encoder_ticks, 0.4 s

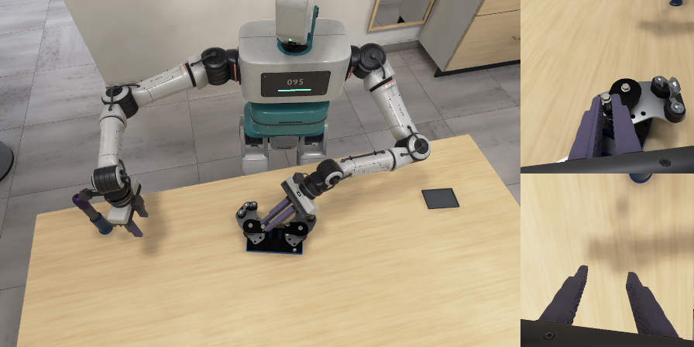R joints 78 70 -71 82 -95 97 -73, 471 -487 149, 0 0 -100, -99 10 0, 55. L joints 57 28 -74 109 52 -46 13, 476 -98 119, 34 -72 -61, -90 -43 1, 13. Torso joints 325. Base. Camera 926 -127 1114, -54 1 -84, 4 100 -1
2938,2840,1242,2979,964,3155,1219,55,2699,2367,1210,3283,2642,1519,2200,13,325,0,0,2048

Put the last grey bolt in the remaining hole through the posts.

2938,2840,1242,2979,964,3155,1219,55,2697,2362,1208,3276,2638,1522,2199,0,325,0,0,2048
